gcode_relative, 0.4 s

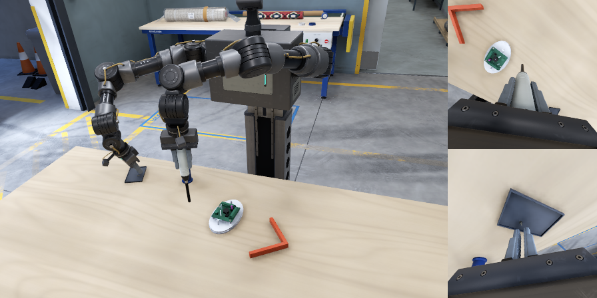R 405 -421 32, -34 16 -93, -42 -91 0, 8. L 578 -47 259, 0 -1 -100, 42 -91 1, 30. Base. Camera 1323 507 865, -75 -40 -52, -43 90 -7

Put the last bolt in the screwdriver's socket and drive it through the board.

T1 G91 G1 X0.0 Y-0.2 Z-11.7 A0.0 B0.3 C0.2 S9.0
T2 G91 G1 X0.0 Y0.0 Z0.0 A0.0 B0.0 C0.0 S20.1
